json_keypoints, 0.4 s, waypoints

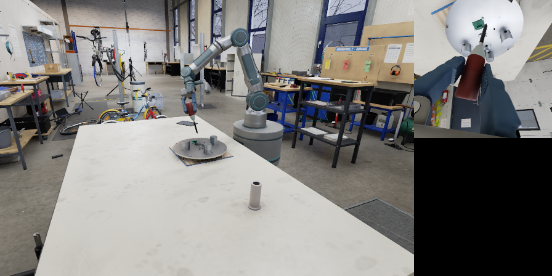R 485 28 227, 8 63 -77, -87 43 26, 36. Base. Camera 941 1300 530, -37 -87 -33, -92 39 1
{"arm": {"points": [475.7, -47.9, 319.5, 509.5, 15.9, 219.6, 460.6, 39.9, 234.4]}, "base": [0.0, 0.0, 0.000]}

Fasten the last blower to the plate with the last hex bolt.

{"arm": {"points": [510.0, 60.1, 340.4, 534.7, 134.6, 246.5, 487.3, 137.2, 248.2]}}
